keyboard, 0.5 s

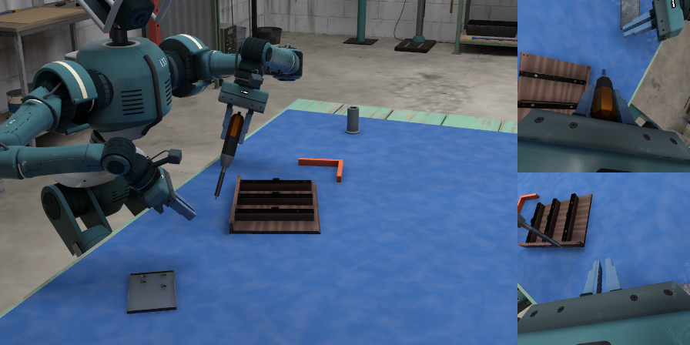R -163 636 1383, 61 74 29, 25 17 -95, 9. L -69 525 1563, -28 89 -35, -96 -27 8, 32. Base. Camera 747, -1 37 93, 100 1 0

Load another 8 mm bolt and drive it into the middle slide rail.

R> a9 f16 s35 i22 e40 j21 L> d16 f8 w116 i14 q2 l10 x31
